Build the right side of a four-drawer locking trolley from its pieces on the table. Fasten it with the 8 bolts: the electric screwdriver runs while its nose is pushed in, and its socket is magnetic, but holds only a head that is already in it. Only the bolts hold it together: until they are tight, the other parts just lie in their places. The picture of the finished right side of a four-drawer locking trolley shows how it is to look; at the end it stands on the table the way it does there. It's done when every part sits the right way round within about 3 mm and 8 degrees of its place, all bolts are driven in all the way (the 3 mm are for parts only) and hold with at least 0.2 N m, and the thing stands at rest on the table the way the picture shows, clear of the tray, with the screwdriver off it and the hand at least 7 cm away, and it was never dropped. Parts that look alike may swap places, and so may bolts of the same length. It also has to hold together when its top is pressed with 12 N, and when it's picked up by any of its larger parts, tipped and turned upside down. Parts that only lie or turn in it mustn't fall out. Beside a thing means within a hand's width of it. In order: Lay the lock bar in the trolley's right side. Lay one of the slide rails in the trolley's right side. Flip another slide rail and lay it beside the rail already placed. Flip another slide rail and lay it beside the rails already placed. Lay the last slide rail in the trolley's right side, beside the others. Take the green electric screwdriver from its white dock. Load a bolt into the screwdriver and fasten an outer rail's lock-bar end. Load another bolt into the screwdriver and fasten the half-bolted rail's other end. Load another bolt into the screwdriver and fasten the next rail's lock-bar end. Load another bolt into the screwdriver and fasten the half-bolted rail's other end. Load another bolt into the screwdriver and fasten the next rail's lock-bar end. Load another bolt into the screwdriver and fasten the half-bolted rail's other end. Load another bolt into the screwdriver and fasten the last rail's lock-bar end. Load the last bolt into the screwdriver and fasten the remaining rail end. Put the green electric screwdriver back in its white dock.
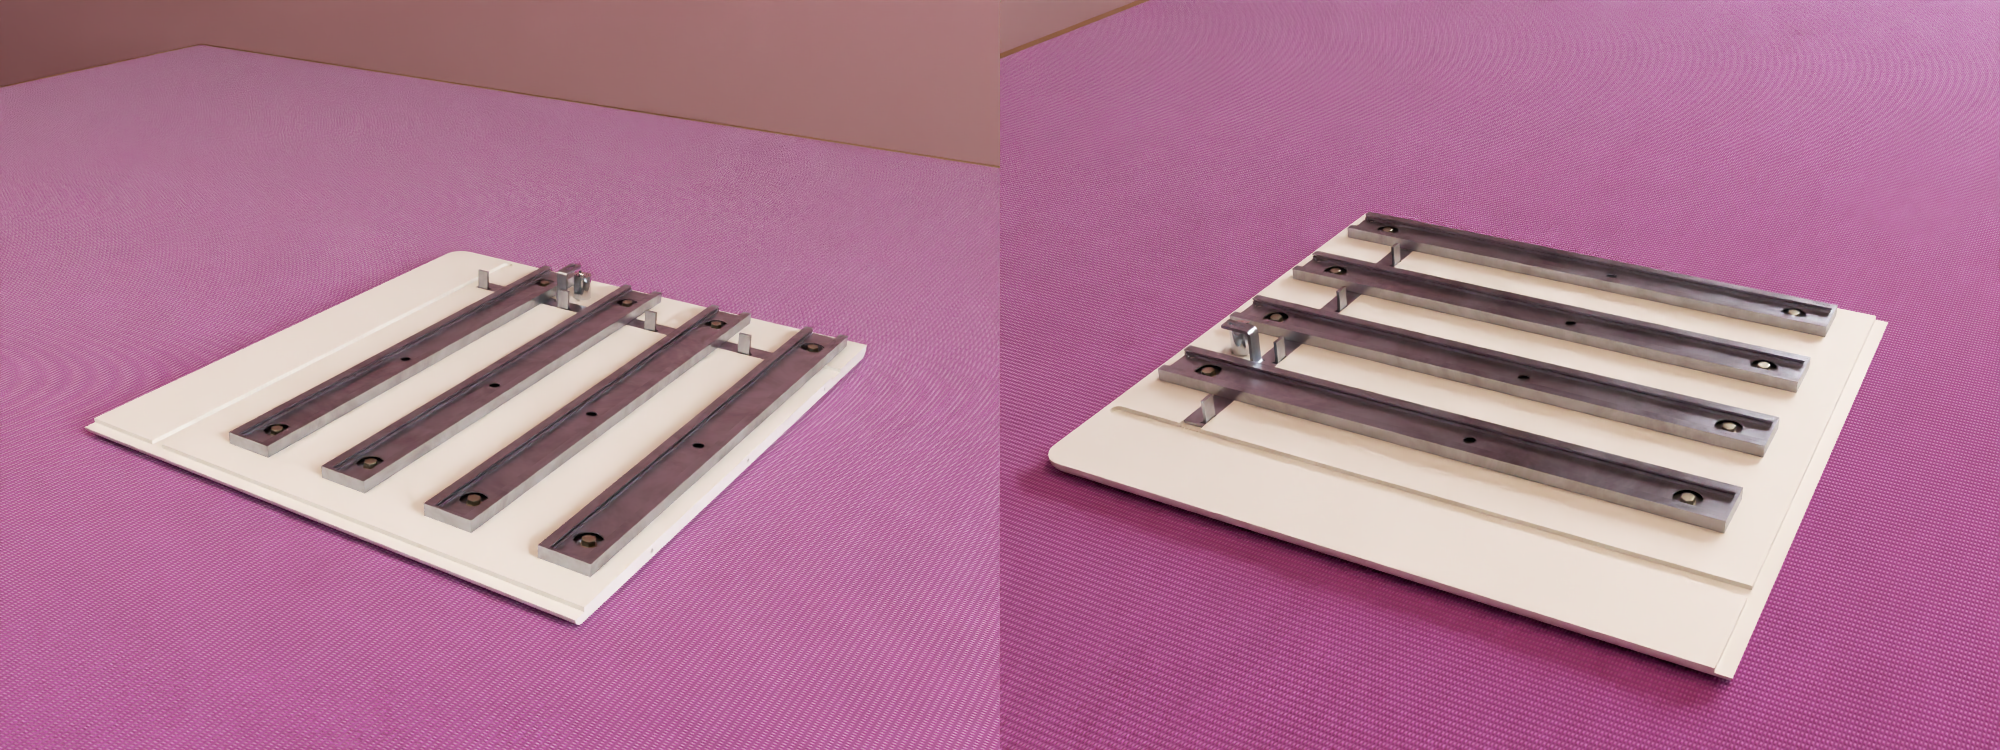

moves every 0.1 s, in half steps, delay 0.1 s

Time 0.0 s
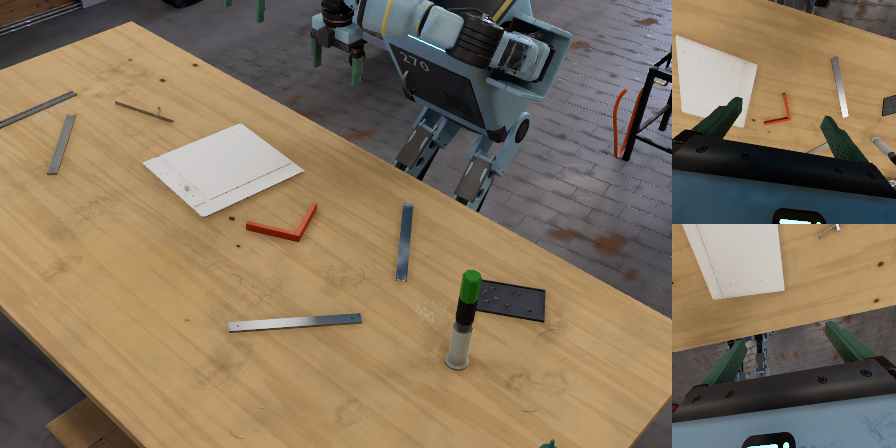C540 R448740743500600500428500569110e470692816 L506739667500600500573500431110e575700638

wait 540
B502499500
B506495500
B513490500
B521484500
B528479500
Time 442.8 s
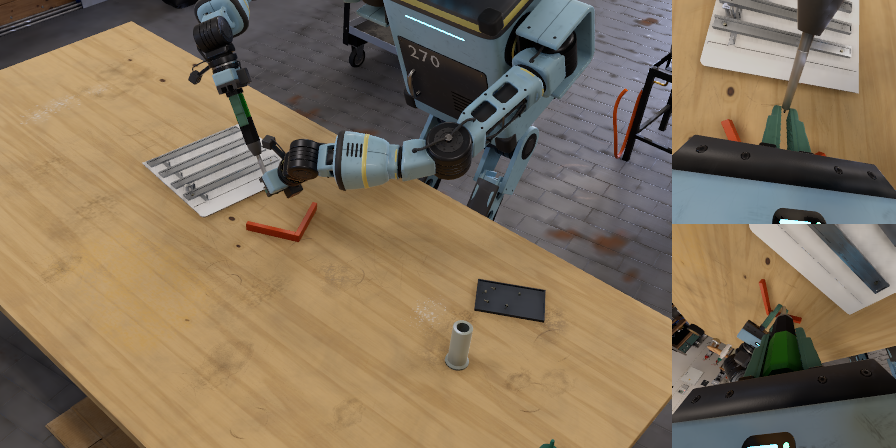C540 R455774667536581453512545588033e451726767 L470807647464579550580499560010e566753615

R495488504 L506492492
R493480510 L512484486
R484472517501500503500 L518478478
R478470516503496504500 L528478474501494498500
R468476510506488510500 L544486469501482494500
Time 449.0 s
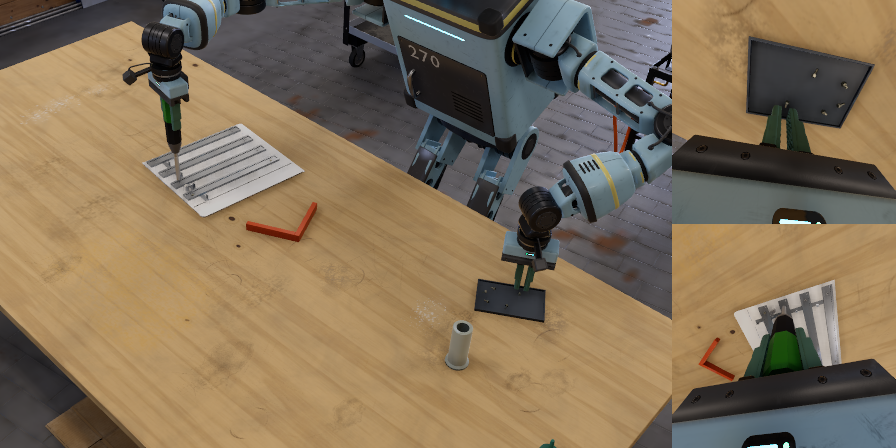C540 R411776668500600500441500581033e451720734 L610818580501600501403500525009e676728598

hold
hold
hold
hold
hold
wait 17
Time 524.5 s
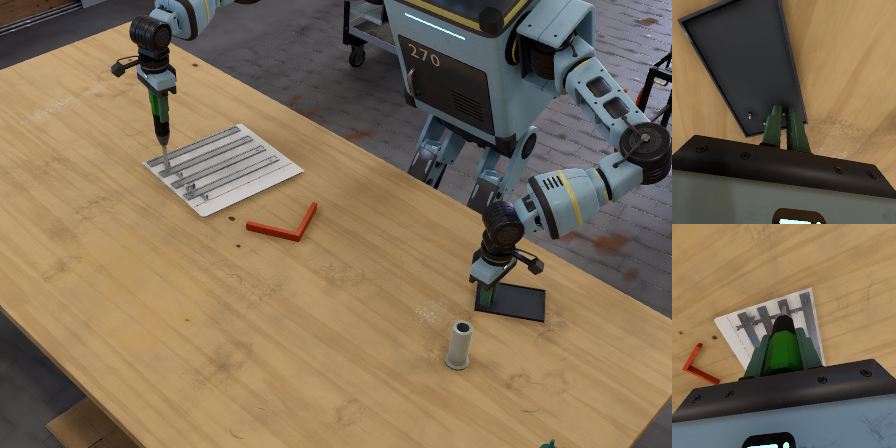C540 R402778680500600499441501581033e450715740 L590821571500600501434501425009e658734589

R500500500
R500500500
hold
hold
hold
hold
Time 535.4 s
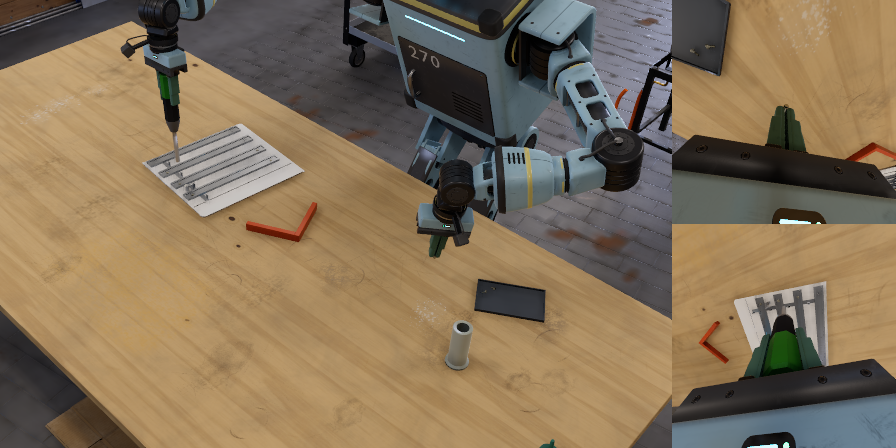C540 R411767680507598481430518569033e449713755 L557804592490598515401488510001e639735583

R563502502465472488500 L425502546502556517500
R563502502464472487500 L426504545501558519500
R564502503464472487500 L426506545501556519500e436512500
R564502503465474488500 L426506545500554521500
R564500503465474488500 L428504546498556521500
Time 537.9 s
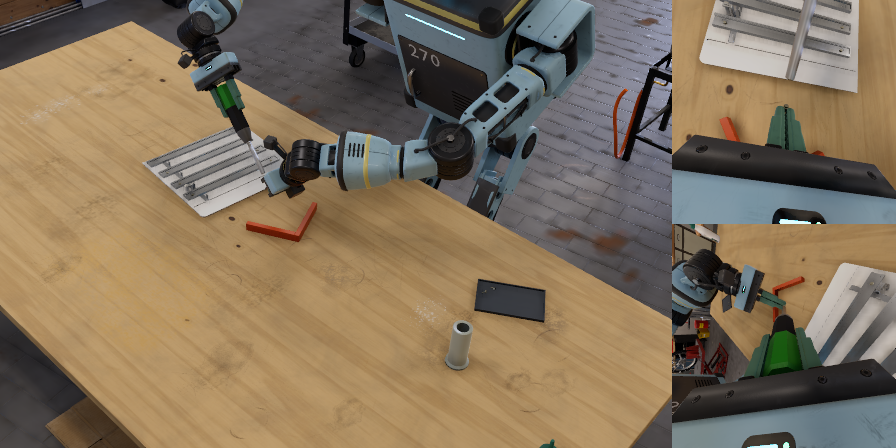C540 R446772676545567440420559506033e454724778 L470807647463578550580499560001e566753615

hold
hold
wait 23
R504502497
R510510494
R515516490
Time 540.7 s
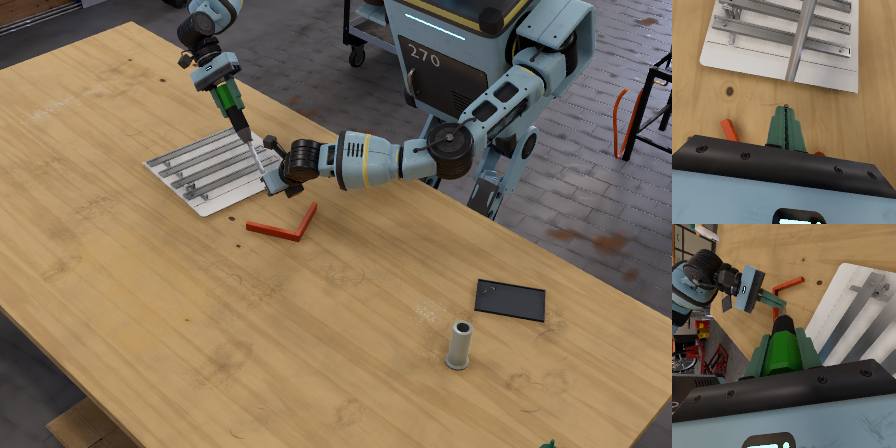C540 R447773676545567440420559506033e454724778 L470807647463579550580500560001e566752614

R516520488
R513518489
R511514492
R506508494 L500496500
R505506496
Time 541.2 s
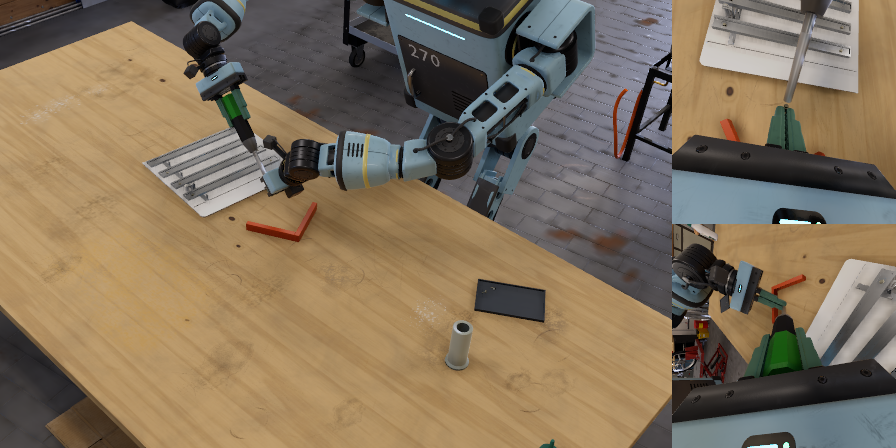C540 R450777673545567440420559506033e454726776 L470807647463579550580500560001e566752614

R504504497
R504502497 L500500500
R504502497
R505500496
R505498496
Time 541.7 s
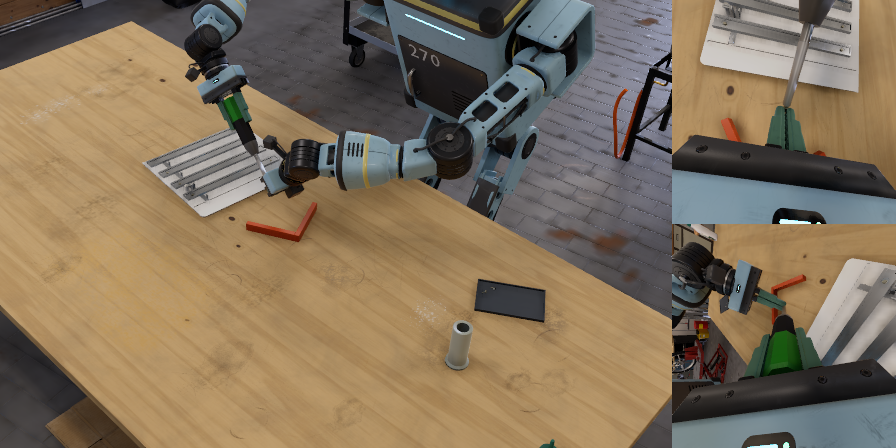C540 R451778672545566440420559506033e454726776 L470807647463579549580500560001e566752614

R505498496
R506496494503502499500
R507492490508506498500
R510488485515512497500
R512484482522518498500
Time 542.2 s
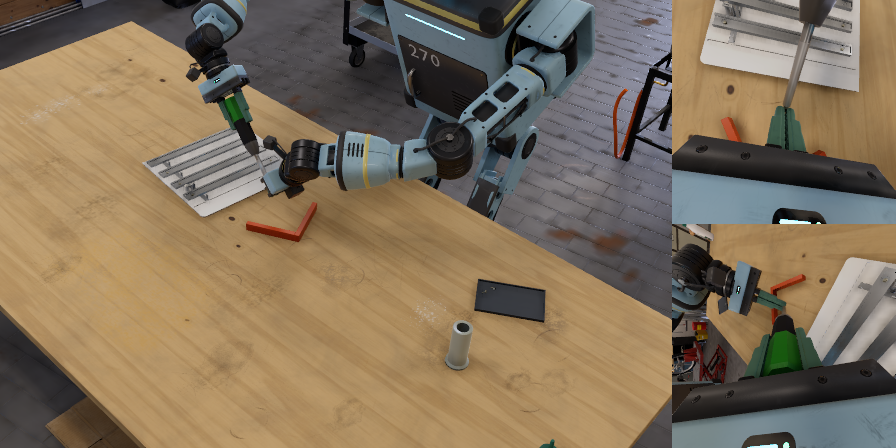C540 R452777671543570442420559512033e453725774 L470807646463579549580500560001e567752614

R512482482526520498500
R512482482527522496500e491472470
R508488489523526492500
R505496496516528486500
R503502499514530482500
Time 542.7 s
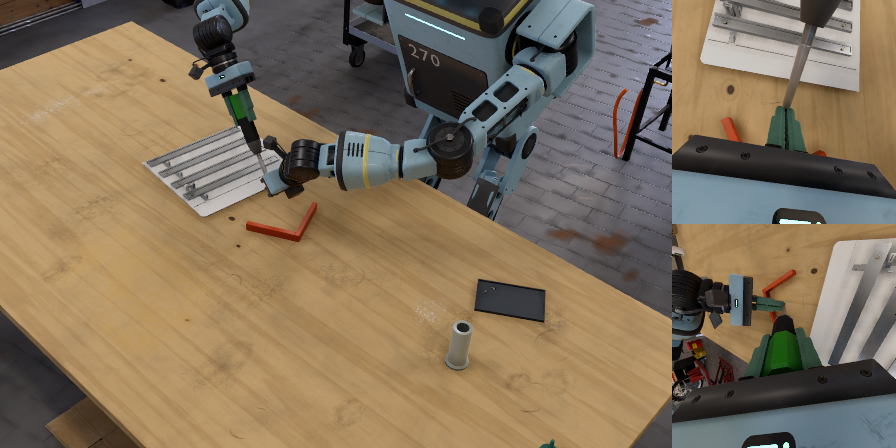C540 R454773667536580452428557540033e451720769 L470807646463579549580500560001e566752614

R501502498515532481500
R501502498515532481500
R503500499512532482500
R502500501514532482500
R502500501514530482500
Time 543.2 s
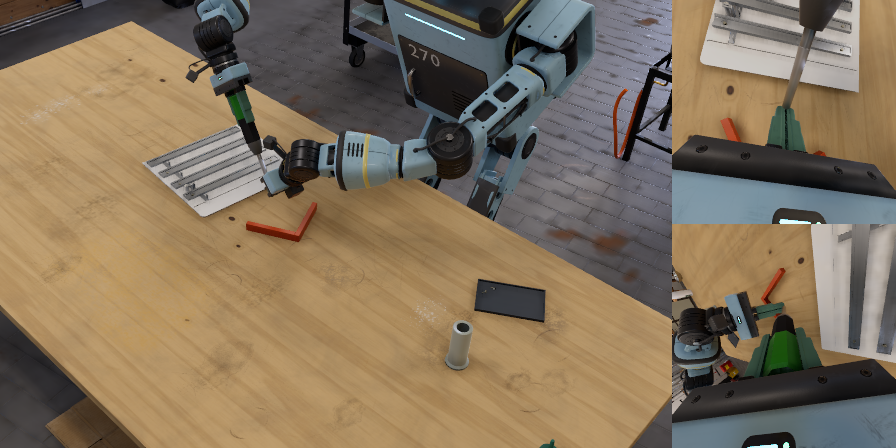C540 R455773667536580452454560565033e451719769 L470807647463579549580500560001e566752614

R500500500513530480500
R501500498512530482500e499490497
R501500498514530482500
R503498499514532482500
R502498501514530482500
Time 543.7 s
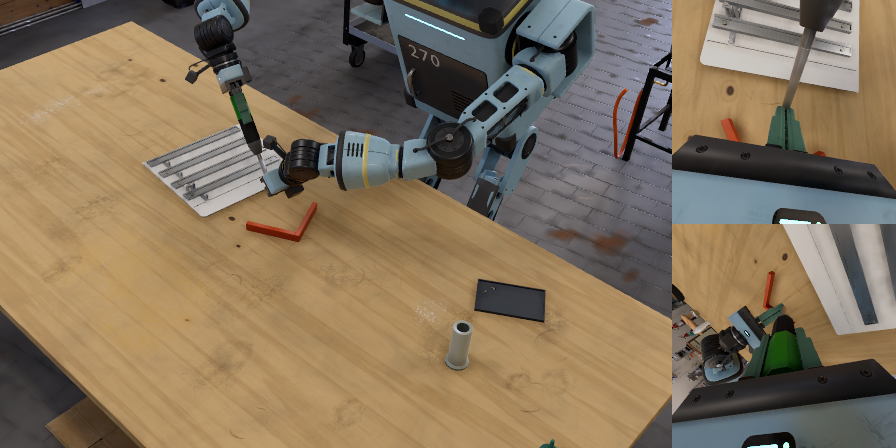C540 R455773667536580452485556582033e451718769 L470807647463579549580500560001e566752614

R500500500512528482500
R501502498510524485500
R501502498507518490500
R501500498506510494500
hold
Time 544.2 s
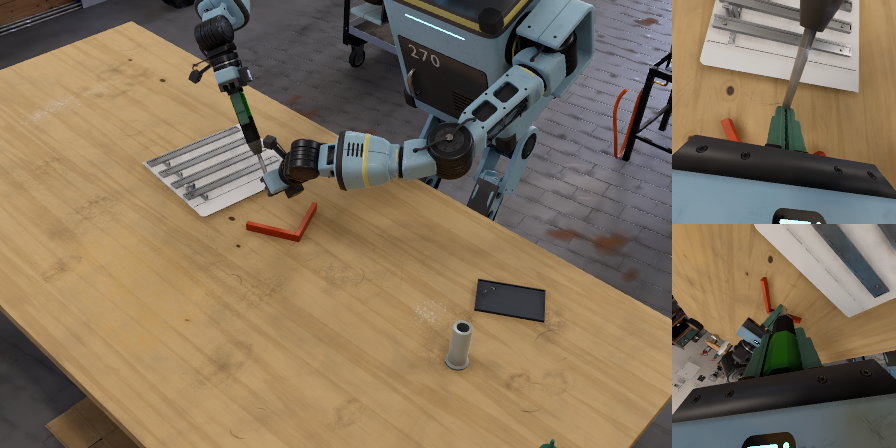C540 R455773668536580452511548587033e451717768 L470807647463579549580500560002e566752614

R503500499500502500500
hold
R500500500500500500500
hold
R501500498
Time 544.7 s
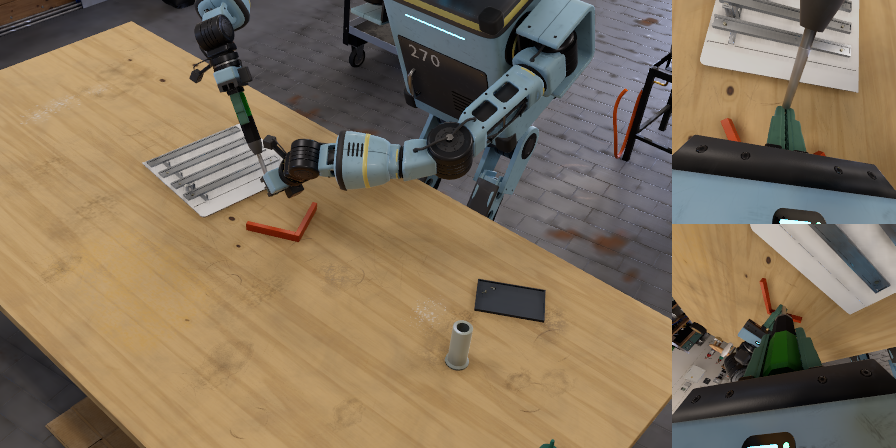C540 R455773668536580452513547587033e451717768 L470807647463579549580500560001e566752614

hold
hold
hold
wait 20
L501500503502500501514
L501500503502500501508
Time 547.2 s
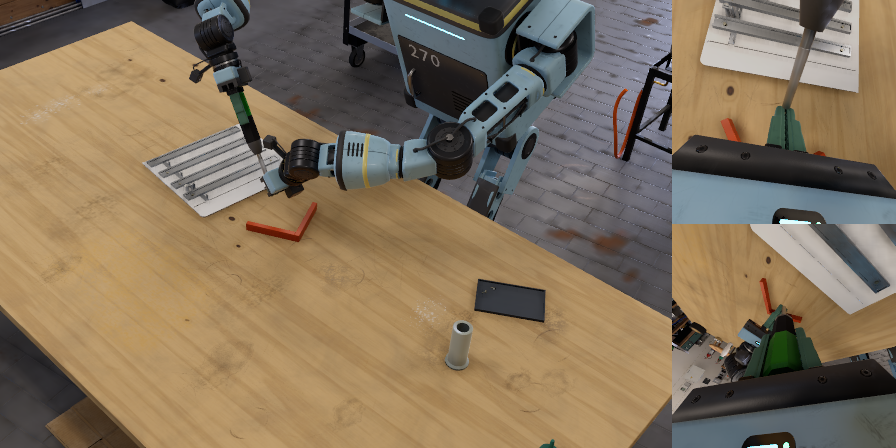C540 R455773668536580452513547587033e451717768 L470807647463579549580500560002e566752614

hold
hold
R500496500 L500498500
R497490505 L503492495
R494482511 L508484489
R490474519 L515480481
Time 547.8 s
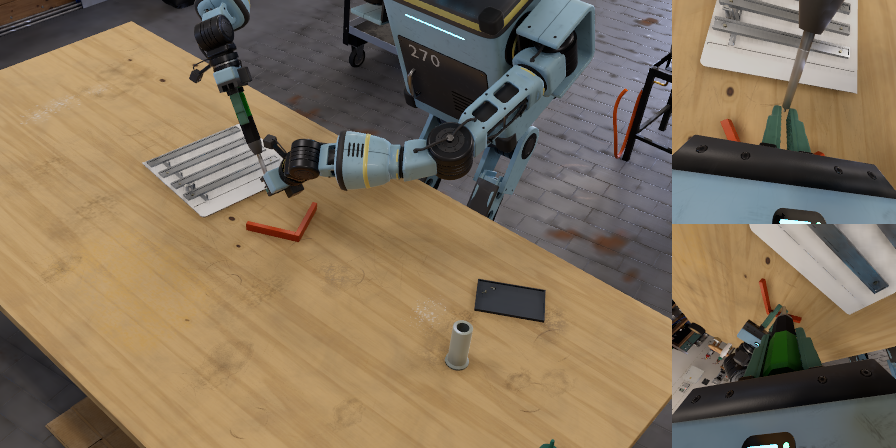C540 R454772668536580452512547587033e451717769 L470806646463578550580500560009e567752613

R489470528501496503500 L521478477500496496500
R490474540506488510500 L531484476504486488500
R492484553511480517500 L543494475506474480500
R492490566516474522500 L556502471510464473500
R494490576516470525500 L565502467510456469500
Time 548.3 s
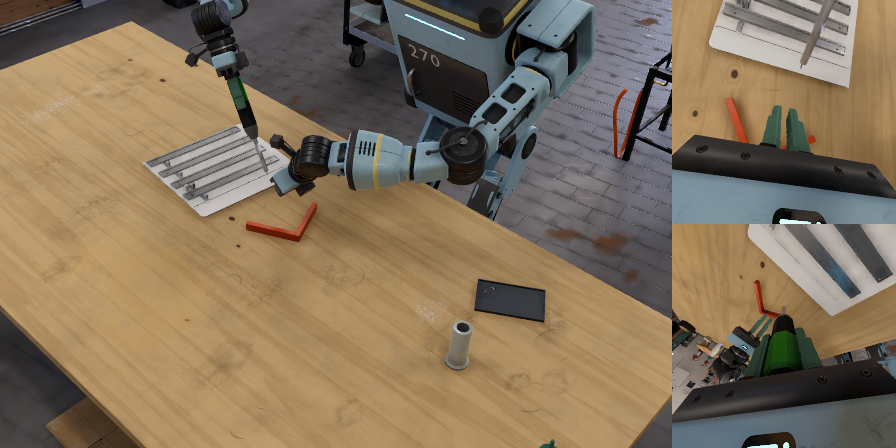C540 R452767679533586461499542591033e453715776 L479802640465581547570490570009e576750604

R493490582517468527500 L570504462511452467500
R492490584518468526500 L572504463510452469500e553484456
R489490585520468526500e516490538 L572506463510452469500
R489490585519468528500 L571506461510452469500
R489492580517468527500 L570506462509450471500
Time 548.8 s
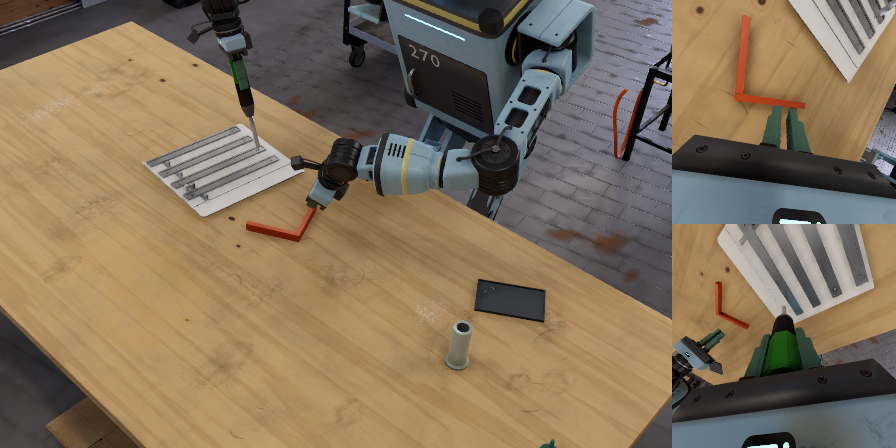C540 R449765701518597484463522591033e458713786 L497803630469586540527468591009e591746593

R491498577519470524500 L572510466507450470500
R493502560516474520500 L570506467506450472500
R494510542512480516500 L568508466505450473500
R498524526 L571506465505448473500
R498538517501496503500 L573504464505446473500
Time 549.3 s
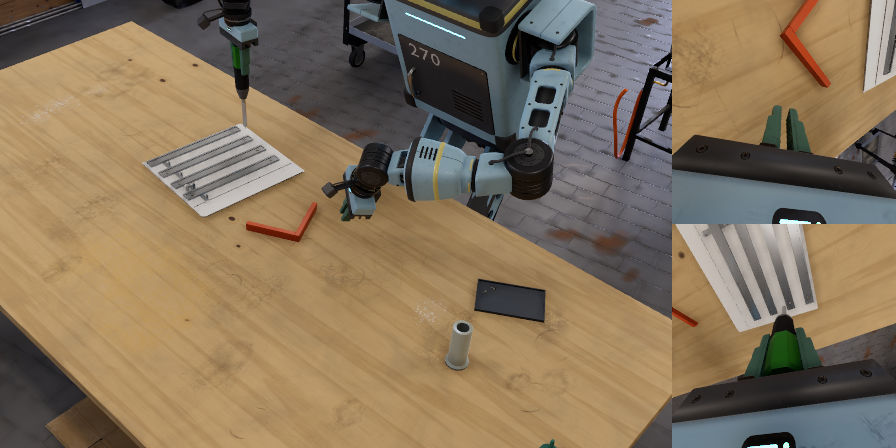C540 R447766717501600499441501581033e461715793 L517806621476591532474462589009e606743586

R500540509 L572504466504448475500
R501534503 L572506466503448477500
R503522499 L573506464502446479500
R503512499 L573506464502446479500
L572504463502446479500
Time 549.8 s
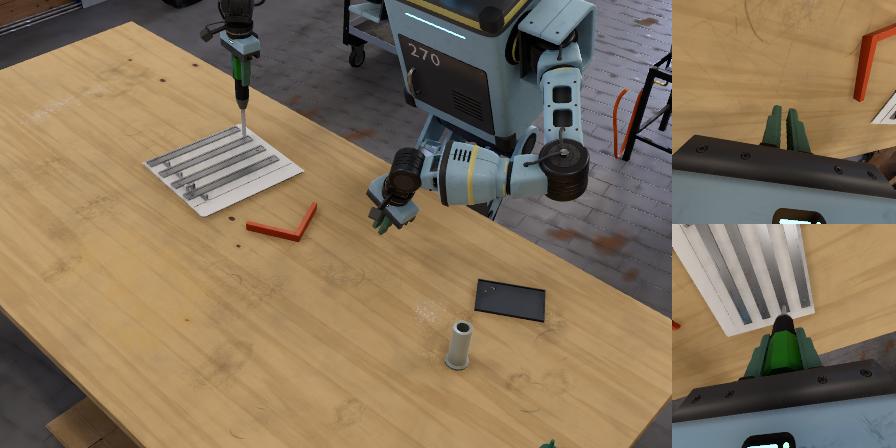C540 R447775718500600499440501580033e462717794 L536807611482595524428470562009e623741584

L571504465501446480500
R498496499502500501500 L571506465499446481500e556484496
L571508465499444481500
L571506465498444483500
L570502462497444485500
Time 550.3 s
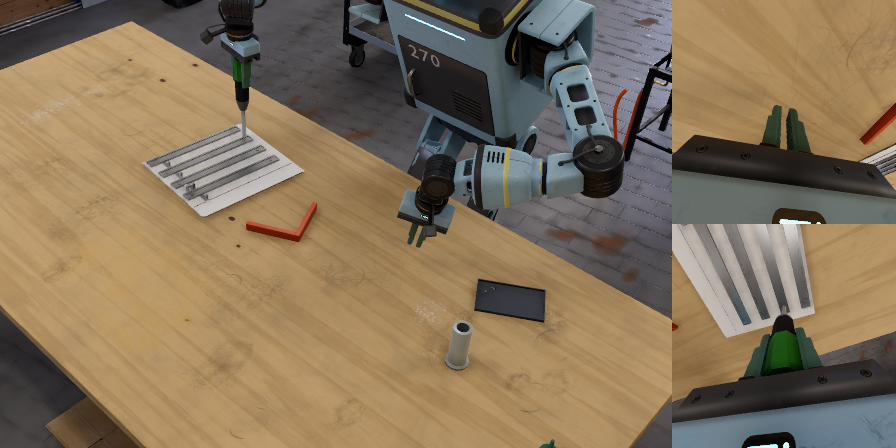C540 R447776718500600500440500580033e462717794 L556808602488598517403485517009e639737583

L571504461497444485500
L571504461496444486500
L573506462495444488500
R502498501 L573506464495444488500
L573504464495444488500
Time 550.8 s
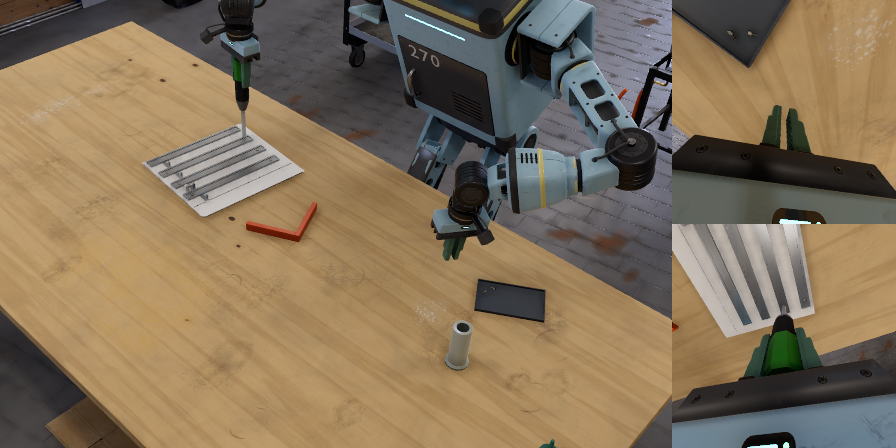C540 R447776718500600500440500580033e462717794 L575810592494600508406497465009e654734587

L570502467494444490500
L559504470493450492500
L545508474494458494500
L532516483496472495500
L519522490497486496500
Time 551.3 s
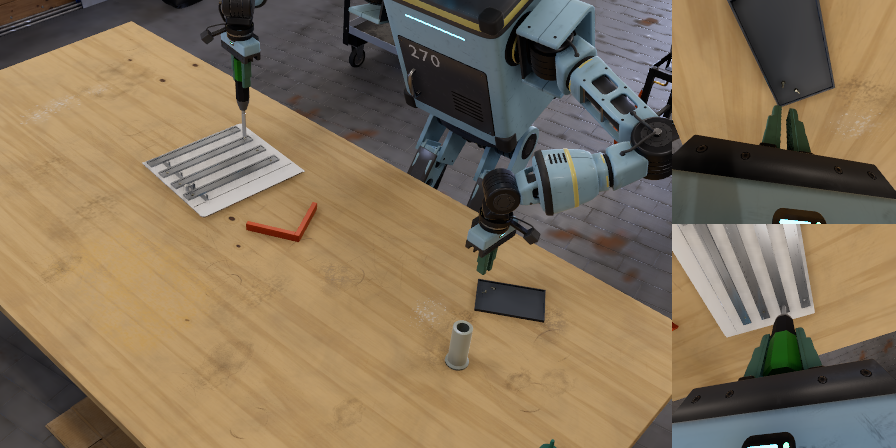C540 R447776718500600500440500580033e462717794 L591811584500600501431501428009e664732591

L509528496e496500498
L504528497
L501522498
L500514500
hold
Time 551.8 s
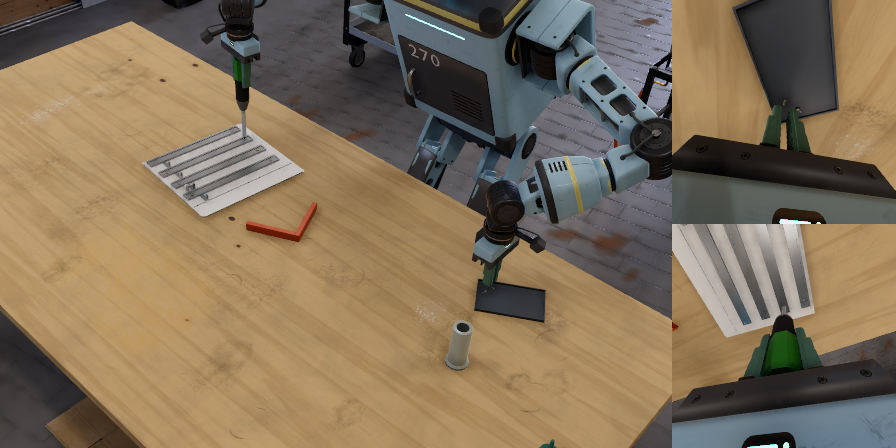C540 R447776718500600500440500580033e462717794 L593818583501600501434501425009e663733591

hold
hold
hold
hold
hold
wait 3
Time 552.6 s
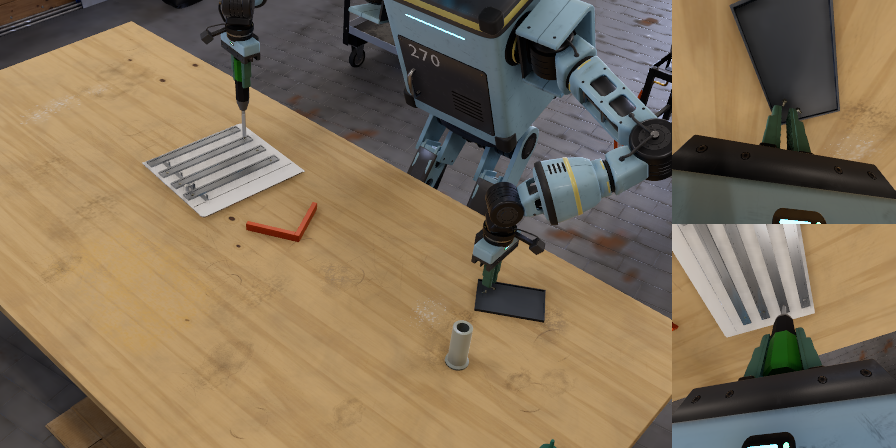C540 R447776718500600500440500580033e462717794 L593818583501600501434501425009e663733591

hold
hold
hold
hold
hold
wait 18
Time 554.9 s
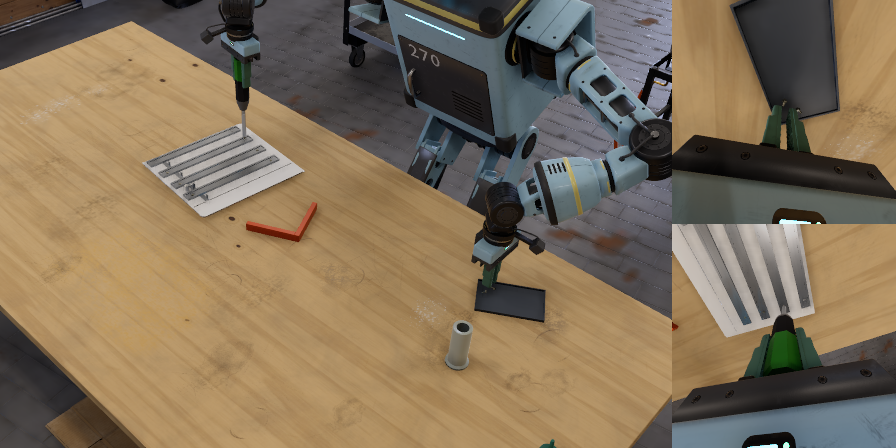C540 R447776718500600500440500580033e462717794 L593818583501600501434501425009e663733591

hold
hold
hold
hold
hold
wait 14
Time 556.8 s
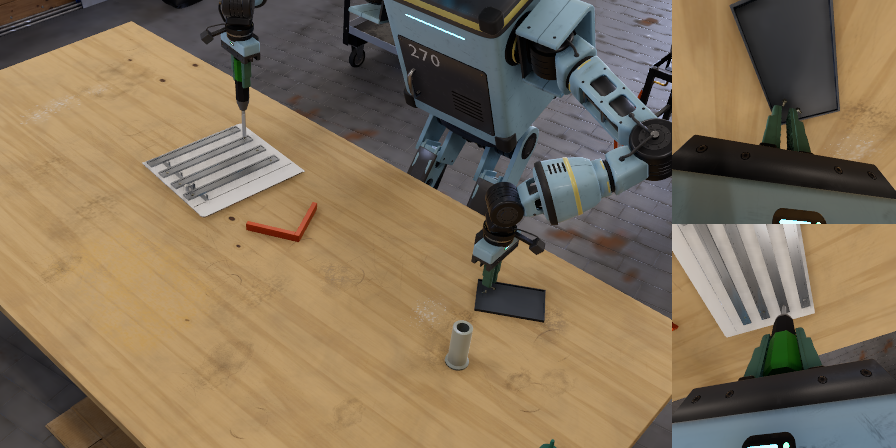C540 R447776718500600500440500580033e462717794 L593818583501600501434501425009e663733591

hold
hold
hold
hold
hold
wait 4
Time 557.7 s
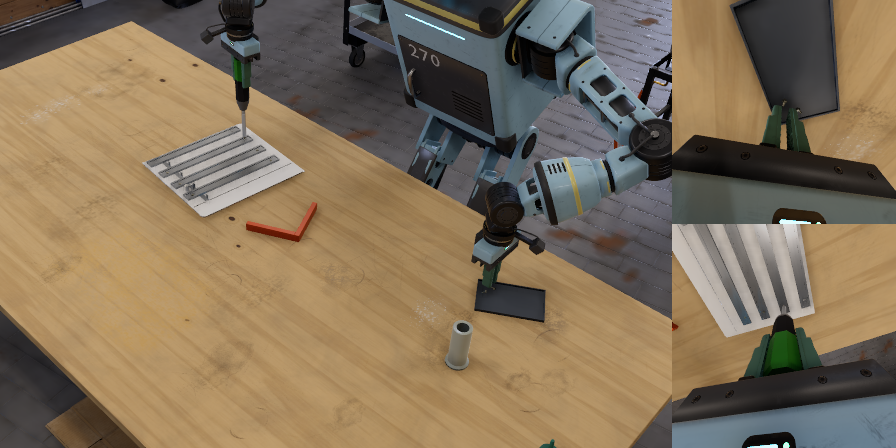C540 R447776718500600500440500580033e462717794 L593818583501600501434501425009e663733591

R501500498 L504502497
R501504498 L510502494
R501506498 L516504491
R501504498 L517504489501502503500
R501502498 L515504490
L511506492
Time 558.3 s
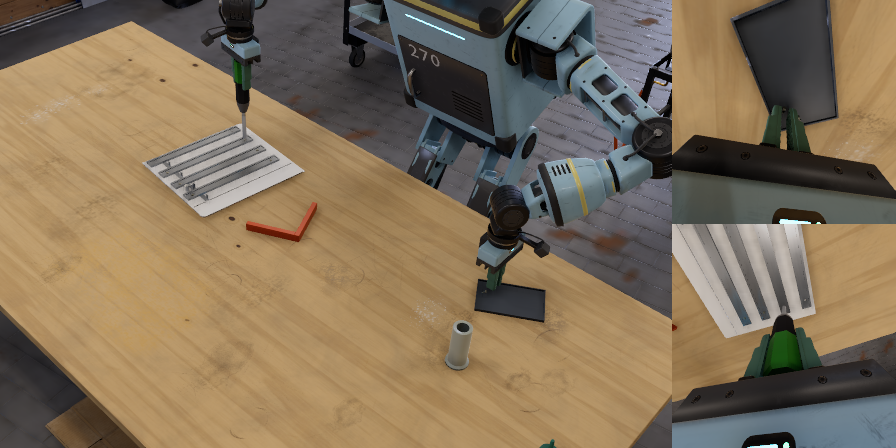C540 R447777718500600500440500580033e461717793 L596819581500600501433501426009e665732592

R500500500 L505508496
L502510496
L501508498
R502498501 L500508500
R502500501 L500506500
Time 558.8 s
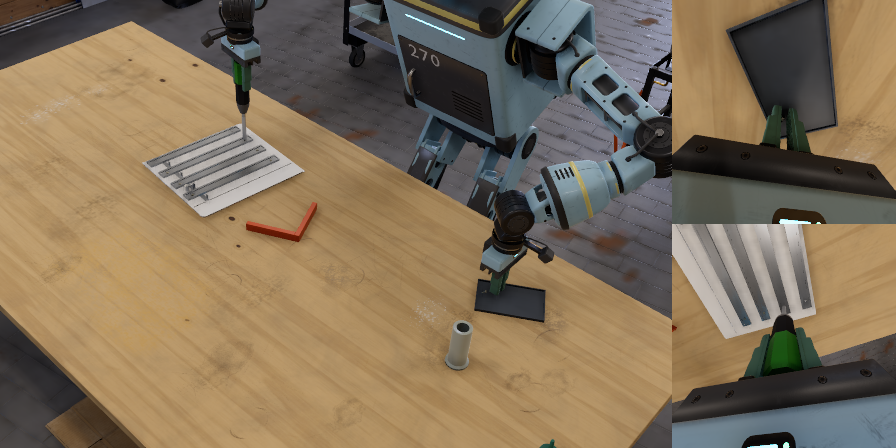C540 R447778718500600500440500580033e461718793 L597821580500600501433500426009e665732592

R500502500
hold
hold
R503498499
hold
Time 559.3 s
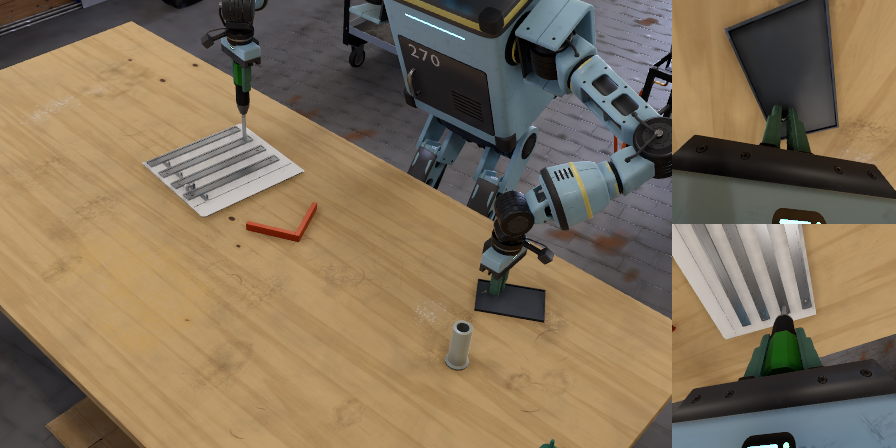C540 R447778718500600500440500580033e461718793 L597821580500600501433500426009e665732592

hold
hold
hold
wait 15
L500502500500500500503
L500502500500500500503
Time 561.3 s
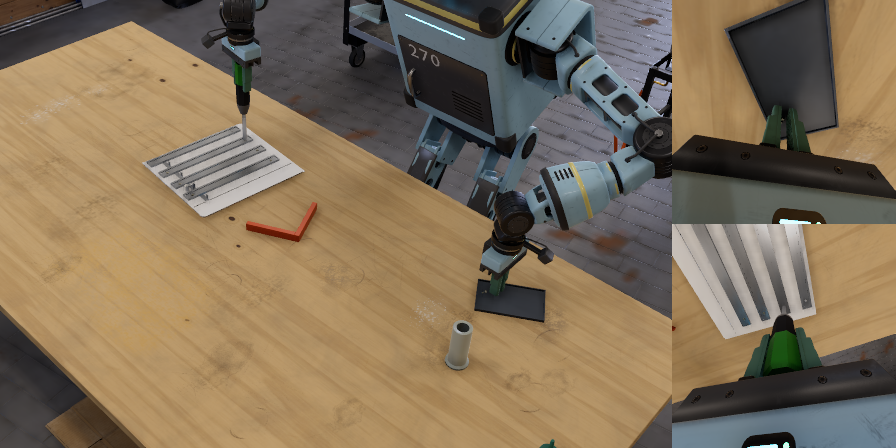C540 R447778718500600500440500580033e461718793 L597821580500600501433500426010e665732592

L500502500500500500495
hold
hold
hold
R500500500 L503500499
R497502501 L506498497
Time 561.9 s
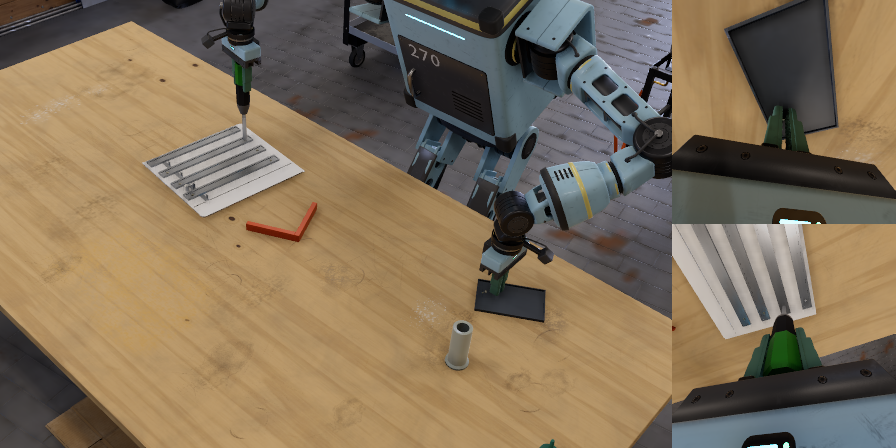C540 R447778718500600500440500580033e461718793 L597821580500600501433500426006e665732592

R496506503 L512498490
R499508502 L516498486
R499508502 L516500486
R501508503 L513502489
R501508503 L506502494
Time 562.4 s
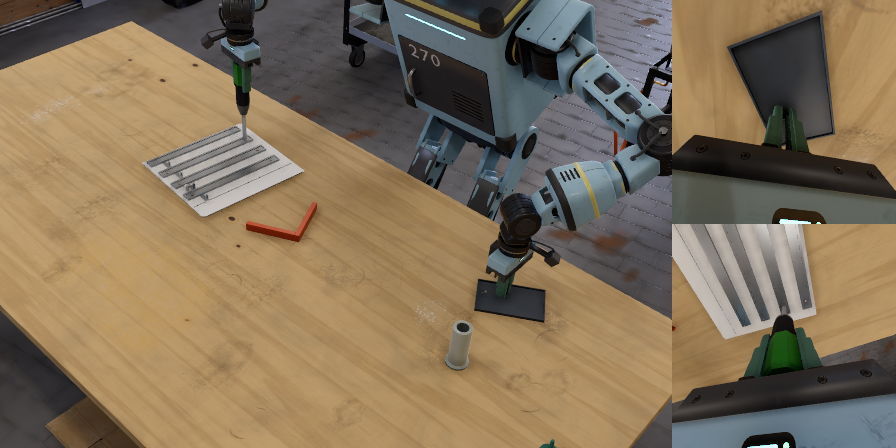C540 R447779718500600500440500580033e462718794 L600821577500600501433500426006e667731593

R499508502 L501500498
L500500500500500500503
hold
R497508501 L497500501
R498508499 L494500503
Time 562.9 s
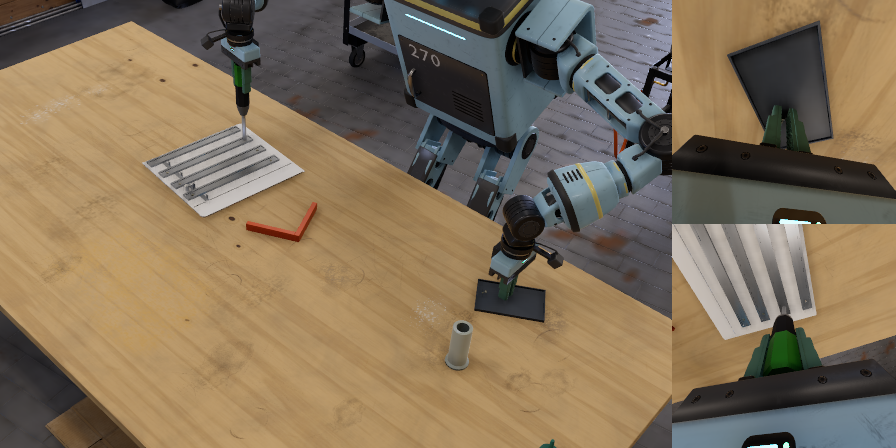C540 R447779718500600499440500580033e461718794 L601821577500600501433500426009e668731593

R500508500 L490498506
L488500510
L489500512
R499508502 L489500512
L491500509
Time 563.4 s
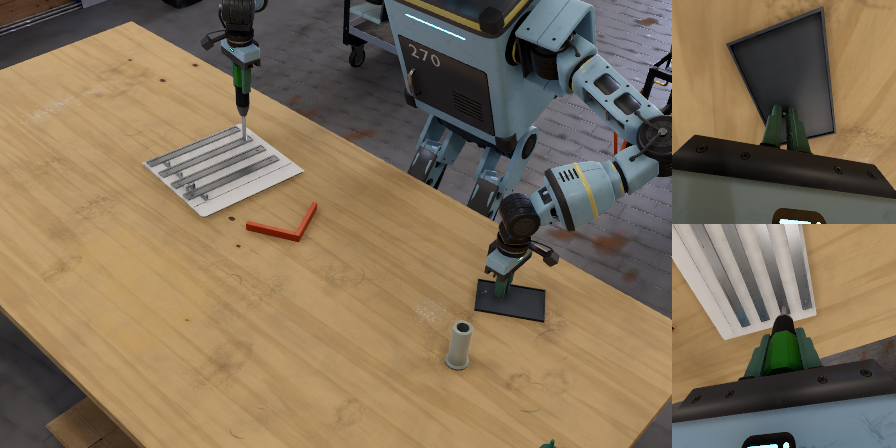C540 R447780718500600500440500580033e461718793 L599821579500600501433500426009e666732593

R499508502 L494504503
hold
L497504501
R500508500
hold
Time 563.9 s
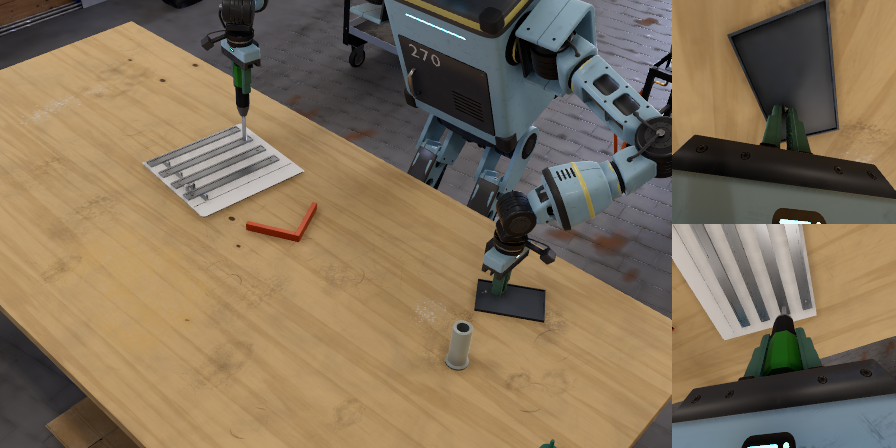C540 R447780718500600499440500580033e461718793 L598821580500600501433500426009e666732592

hold
R499508502
hold
hold
R500508500
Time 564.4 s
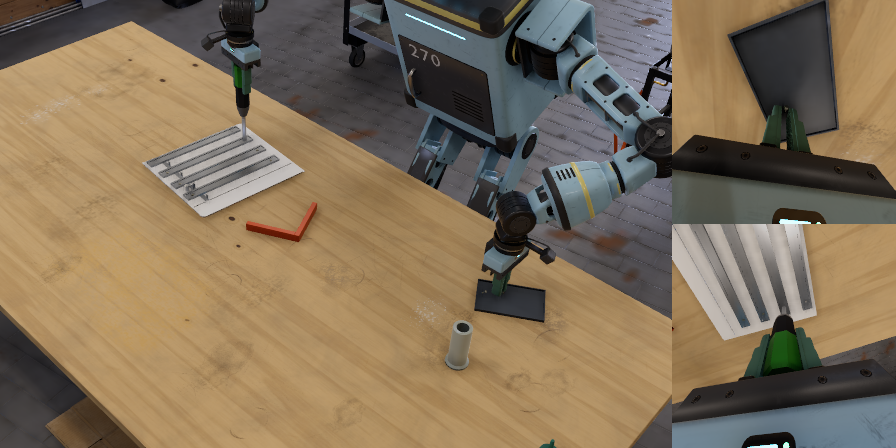C540 R447780718500600499440500580033e461718794 L598821580500600501433500426009e666732592

hold
R499508502
R499510502
hold
hold
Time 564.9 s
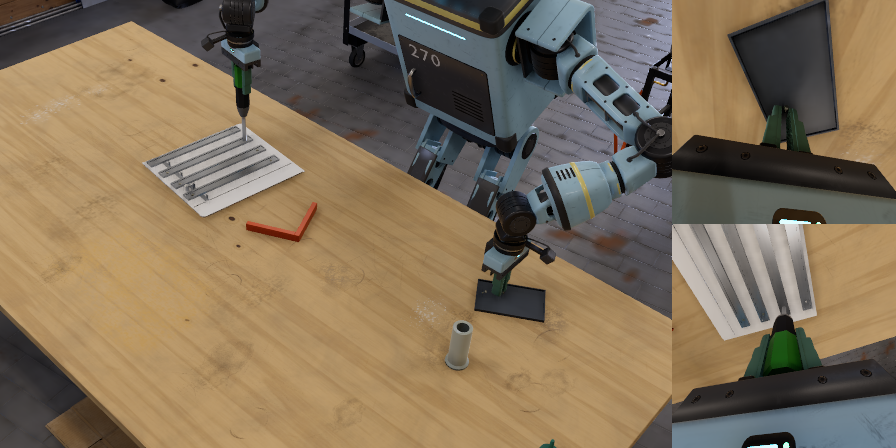C540 R447780718500600499440500580033e461718793 L598821580500600500433500426009e666732592

hold
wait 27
L496504503
hold
L494504503
hold
